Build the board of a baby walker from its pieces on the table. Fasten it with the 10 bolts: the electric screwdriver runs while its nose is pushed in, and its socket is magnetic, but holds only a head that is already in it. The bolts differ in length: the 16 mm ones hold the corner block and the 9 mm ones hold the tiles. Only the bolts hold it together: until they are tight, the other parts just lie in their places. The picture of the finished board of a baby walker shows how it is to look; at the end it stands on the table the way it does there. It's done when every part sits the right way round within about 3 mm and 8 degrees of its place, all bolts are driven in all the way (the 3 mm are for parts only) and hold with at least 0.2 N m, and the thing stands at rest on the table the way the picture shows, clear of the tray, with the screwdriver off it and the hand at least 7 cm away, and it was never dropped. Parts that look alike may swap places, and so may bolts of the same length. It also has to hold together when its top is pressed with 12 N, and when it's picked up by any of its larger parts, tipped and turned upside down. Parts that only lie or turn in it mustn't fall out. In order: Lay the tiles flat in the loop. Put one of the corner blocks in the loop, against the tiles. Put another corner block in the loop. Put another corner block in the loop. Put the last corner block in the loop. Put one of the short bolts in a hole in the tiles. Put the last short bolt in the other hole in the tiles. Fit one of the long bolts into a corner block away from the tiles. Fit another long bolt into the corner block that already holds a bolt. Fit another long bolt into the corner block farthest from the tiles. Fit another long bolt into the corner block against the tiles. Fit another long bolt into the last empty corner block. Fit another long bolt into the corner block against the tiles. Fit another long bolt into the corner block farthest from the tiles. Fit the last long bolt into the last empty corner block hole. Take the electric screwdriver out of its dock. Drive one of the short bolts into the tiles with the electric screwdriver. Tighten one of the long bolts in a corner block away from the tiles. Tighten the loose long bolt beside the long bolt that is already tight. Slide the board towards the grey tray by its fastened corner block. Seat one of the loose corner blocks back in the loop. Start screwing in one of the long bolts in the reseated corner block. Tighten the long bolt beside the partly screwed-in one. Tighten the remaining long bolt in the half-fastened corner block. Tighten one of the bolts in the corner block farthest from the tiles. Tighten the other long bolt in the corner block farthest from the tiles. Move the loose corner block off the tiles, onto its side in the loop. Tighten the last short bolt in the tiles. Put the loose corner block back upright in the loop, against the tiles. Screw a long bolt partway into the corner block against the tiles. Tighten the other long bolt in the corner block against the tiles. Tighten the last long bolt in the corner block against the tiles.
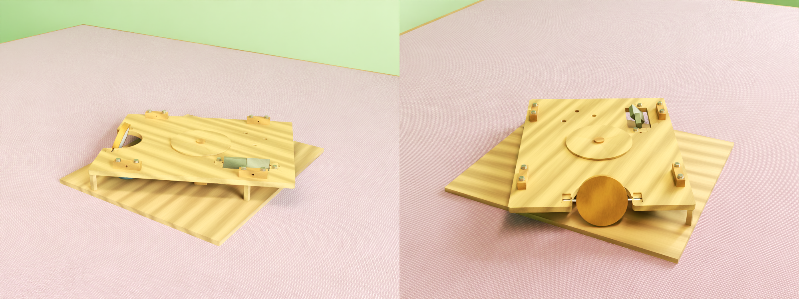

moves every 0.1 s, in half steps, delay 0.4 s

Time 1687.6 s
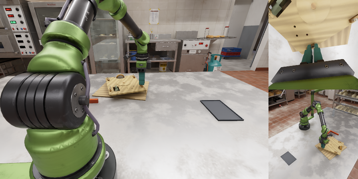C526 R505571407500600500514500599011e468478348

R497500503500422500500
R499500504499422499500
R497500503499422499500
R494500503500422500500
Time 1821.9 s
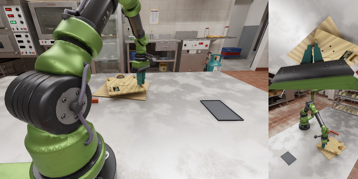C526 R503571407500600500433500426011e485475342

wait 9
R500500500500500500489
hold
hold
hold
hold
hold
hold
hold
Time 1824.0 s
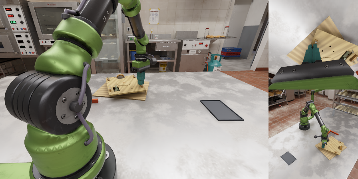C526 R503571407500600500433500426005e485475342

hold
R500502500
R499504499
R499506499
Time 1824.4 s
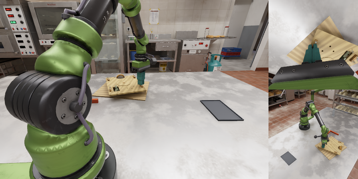C526 R503571407500600500433500426005e485475342

R498510496
R498512496
R497516494
R497520494
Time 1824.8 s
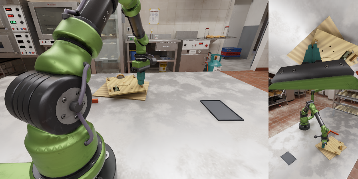C526 R503571407500600501433501426005e485475342

R497522494
R497524494
R497526494
hold
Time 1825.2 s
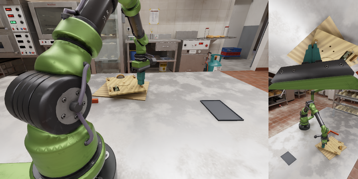C526 R503571407501600501433501426005e485475341

hold
hold
hold
hold
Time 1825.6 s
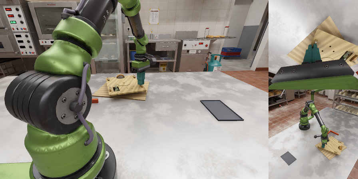C526 R503571407501600501433501426005e485475341

R497528494
hold
R495530493
hold
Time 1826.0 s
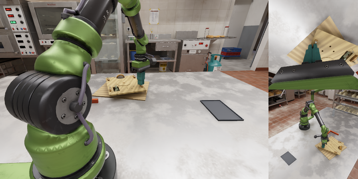C526 R503571407501600501433501426005e485475341

R495532493
hold
hold
hold
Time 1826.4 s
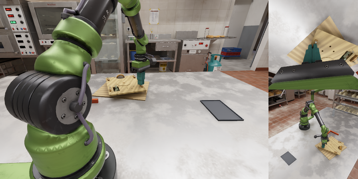C526 R503571407501600502433502426005e485474341

hold
hold
R495532493496508502500
R497532492496520502500
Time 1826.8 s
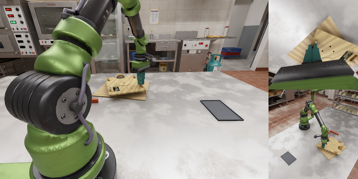C526 R503571407501600502433502426005e485474341

R497532492497528503500
R497532492497530503500
R497532492496530502500
R497532492496532502500
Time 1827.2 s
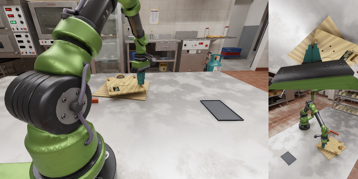C526 R503571407501600501430502429005e485474341

R498530493496532502500
R498530493497530500500
R498530493497530500500
R498530493497530500500
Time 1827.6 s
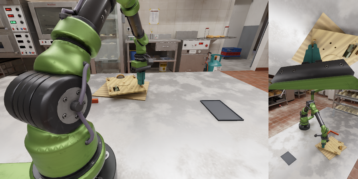C526 R503571407500600502418501442005e484474342

R498530493496530502500
R500530492497530503500
R500530492497530503500
R500530492497530500500
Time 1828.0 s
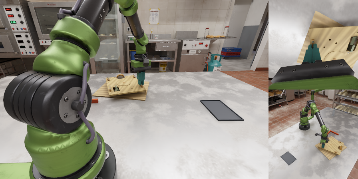C526 R503571407501600502407501463005e482474342

R500530492497530500500
R500532492497530500500
R500532492496530502500
R500530492496530502500
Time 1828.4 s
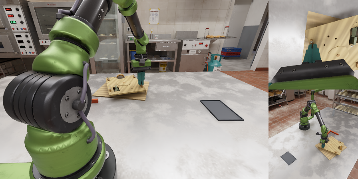C526 R503571407500600502402500481005e481474343

R500530492496530502500
R500530492497532500500
R500530492497532500500
R500530492496530502500
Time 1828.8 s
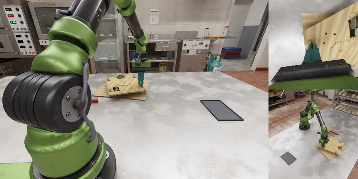C526 R503571407500600502400500504005e479474343

R500530492496522502500
hold
hold
hold
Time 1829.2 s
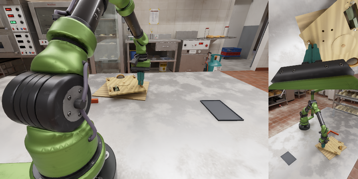C526 R503571407500600502403500524005e478474343

hold
hold
R498528493
R500524494
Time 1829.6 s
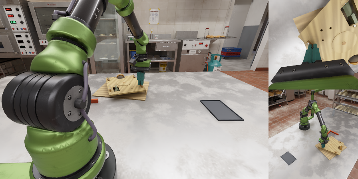C526 R503571407500600502405499531005e477474344

R500520494
R498516496
R498512496
R498508496497502500500
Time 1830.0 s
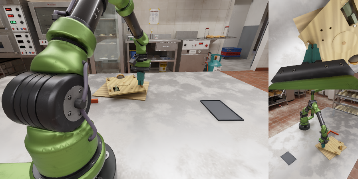C526 R503571407500600502405500531005e477474344

R500504497
R500500497
hold
hold
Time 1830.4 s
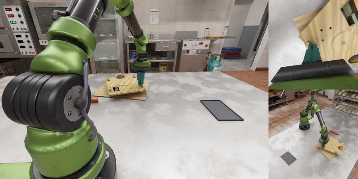C526 R503571407500600502405500531005e477474344

hold
hold
hold
hold
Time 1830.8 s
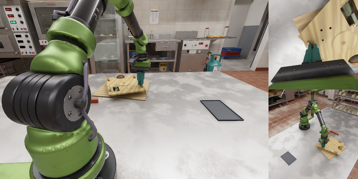C526 R503571407500600502405500531005e477474344

hold
R501500499497502500515
R501500499497502500506
hold
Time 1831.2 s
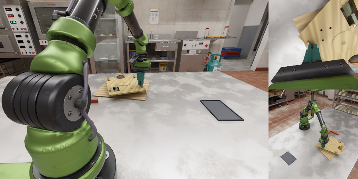C526 R503571407500600502405500531005e477474344

hold
hold
hold
hold
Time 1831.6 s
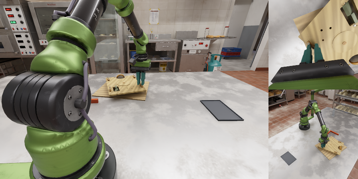C526 R503571407500600501405500532020e477475344

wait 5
R500498500500496500500
R500498503500490500500
R502498504500480500500
R500500503500472500500
R500500500500468500500
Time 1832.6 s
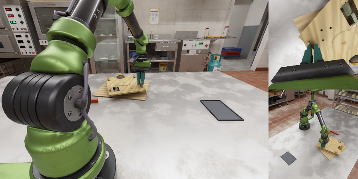C526 R503571407500600500405500532011e477475344

R497500500500466500500
R500500500500464500500
R500500500500464500500
R501500499500466500500
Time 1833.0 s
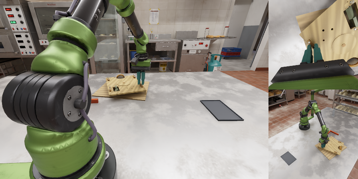C526 R504571407500600500402500519011e478475344

R500500500500466500500
R500500500500466500500
R499500501500466500500
R501500501499466499500
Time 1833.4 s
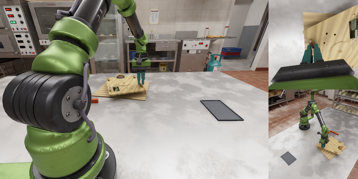C526 R503571407500600500400500493011e480475343

R501500501499466499500
R500500500500466500500
R500500500500466500500
R500500500500466500500
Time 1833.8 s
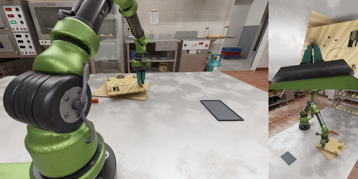C526 R503571407500600501405500468011e482475343

R501500499500466500500
R500500500500470500500
R500500500500476500500
R500500500500484500500
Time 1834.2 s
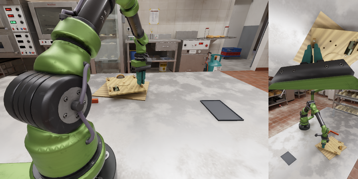C526 R503571407500600500416500445011e483475343

hold
hold
hold
hold
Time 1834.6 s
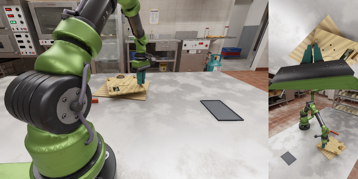C526 R503570407500600500430500428011e485475342

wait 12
R501502499
R500502497
hold
hold
hold
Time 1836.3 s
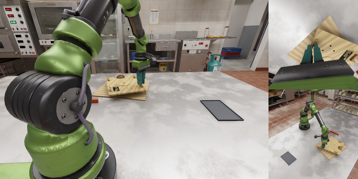C526 R504571407500600500432500426011e485475342

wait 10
R500502500500500500489
hold
R500500500
hold
hold
hold
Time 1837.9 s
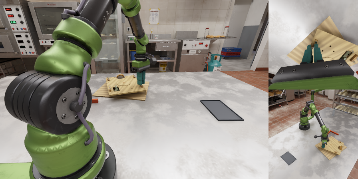C526 R504571407500600500432500426011e485475342

hold
hold
hold
hold
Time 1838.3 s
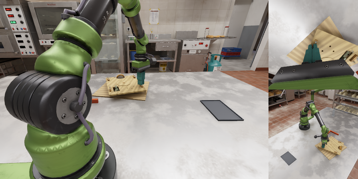C526 R503571407500600500432500426005e485475342

hold
hold
hold
R500502500
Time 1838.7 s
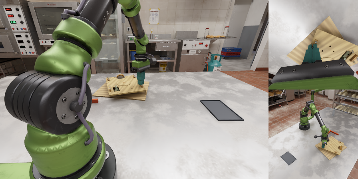C526 R503571407500600500432500426005e485475342

R500504500
R499506499
R500510497
R500514497
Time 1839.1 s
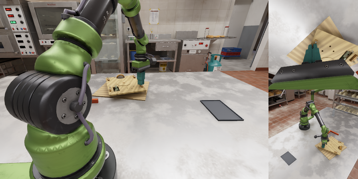C526 R503571407500600500432500426005e485475342

R500516497
R500520497
R501522496
R500526494
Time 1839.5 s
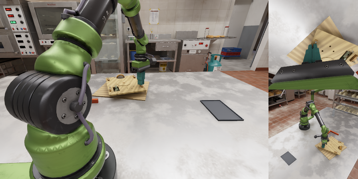C526 R503571407501600500432501426005e485475342

R500528494
hold
hold
hold
